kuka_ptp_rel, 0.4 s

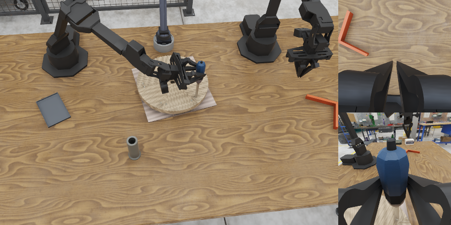R joints 50 33 73 77 45 87, 360 103 959, -11 93 -34, 99 12 1, 31. L joints 0 -7 103 0 78 0, 400 469 957, 10 0 -100, -1 -100 -1, 6. Camera 1031 -111 1744, -54 8 -84, 11 99 2

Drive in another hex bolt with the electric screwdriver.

R: PTP_REL {A1 0.00, A2 0.08, A3 -0.10, A4 0.03, A5 0.00, A6 -0.01}
R: GRIP(21.2)
L: GRIP(6.3)
